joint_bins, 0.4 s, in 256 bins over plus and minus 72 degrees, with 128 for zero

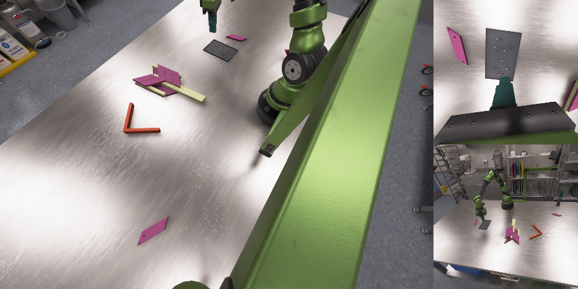R joints 25 29 3 96 -19 64 -53, 410 -172 861, 0 -1 -100, -25 97 -1, 0. Camera 11 450 1282, 21 -34 -92, -85 -52 0

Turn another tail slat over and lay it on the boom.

135 128 126 126 128 131 121 109
